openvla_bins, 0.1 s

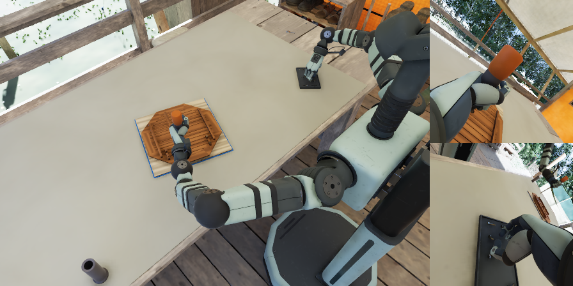R 456 -303 1458, 4 61 79, -64 62 -45, 3, tips 15 28 91, 15 51 92, 6 36 62, -8 34 56. L -92 -84 1084, 54 -70 47, 84 41 -36, 0, tips 30 -53 86, 17 -31 58, 5 -30 58, -8 -28 53. Base. Camera 994, -4 -62 -79

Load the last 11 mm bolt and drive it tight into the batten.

129 130 129 128 128 128 9 128 128 128 128 128 128 128 128 128 128 128 128 128 128 128 128 128 128 2 128 128 128 128 128 128 128 128 128 128 128 128 128 128 128
